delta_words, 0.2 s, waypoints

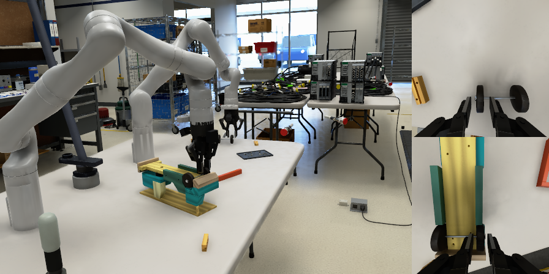R -22 370 1141, 0 100 0, 69 0 72, 24. L 120 451 1914, -1 100 0, -97 -1 23, 32. Camera 509, -1 24 97, 100 4 0

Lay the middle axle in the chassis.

R right 0 L right 1 down 2 near 1 tipaway 0 close 1
